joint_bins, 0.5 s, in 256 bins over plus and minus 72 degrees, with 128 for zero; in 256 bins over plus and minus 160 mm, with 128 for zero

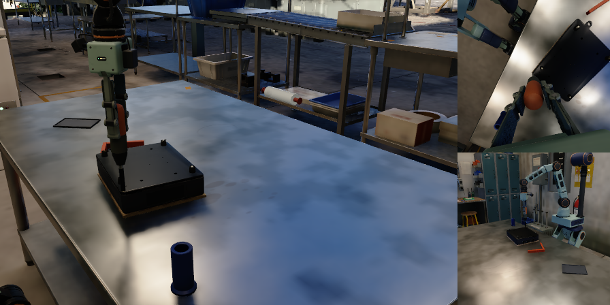R joints 31 11 11 108 -2 62 -154, 419 -150 226, -2 0 -100, 70 71 -1, 37. Torso joints 282. Base. Camera 84 -1020 532, 55 75 -38, 81 -59 -1

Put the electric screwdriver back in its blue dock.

128 128 128 128 128 128 128 2 128 128 128 128
